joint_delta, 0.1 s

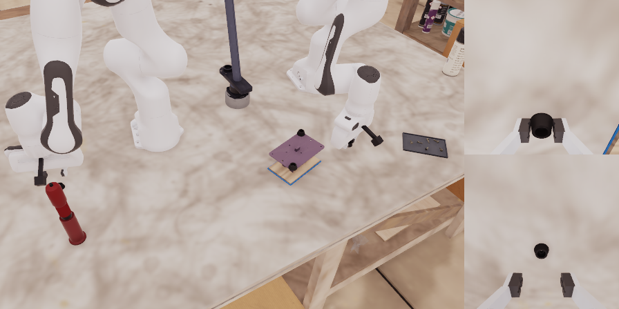R joints -37 12 -36 159 31 14 -82, 124 -728 827, 0 0 -100, -34 -94 0, 46. L joints 22 19 0 154 0 7 37, 431 207 790, 0 0 -100, 25 -97 0, 27. Camera 1107 -635 1705, -63 34 -70, 48 88 0

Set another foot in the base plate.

R500500500500499500501500 L507435502510502557508488
